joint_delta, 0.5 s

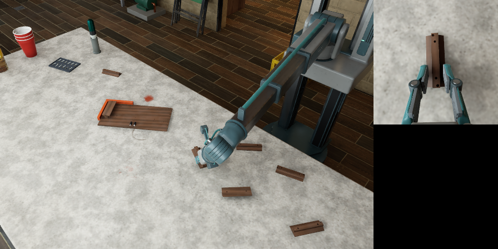R joints -6 85 211 211 -29 -104 -59, 864 -26 26, -27 -51 -82, -88 47 0, 26. Torso joints 555. Base. Camera 1471 478 936, -53 -51 -68, -69 72 0

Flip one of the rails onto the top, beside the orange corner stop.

R500501500500500499500474 B500500500
